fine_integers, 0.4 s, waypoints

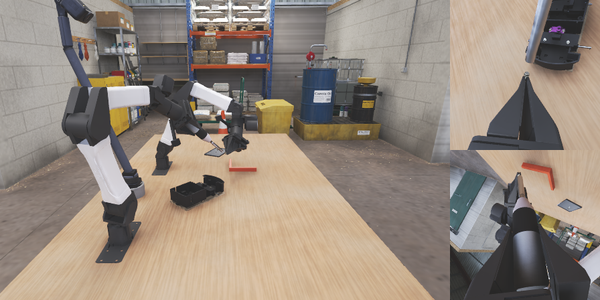R 264 13 255, 58 65 -50, -77 23 -60, 36. L 380 91 147, -11 -76 -64, -73 50 -47, 2. Camera 368 -1014 498, 0 96 -30, 100 -1 -1
26385,1261,25546,-15037,14517,430,3606,38008,9089,14716,9475,-23330,10147,180

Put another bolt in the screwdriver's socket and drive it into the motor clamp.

26397,1266,25559,-15023,14529,432,2606,37798,8928,16036,9615,-23338,10487,0
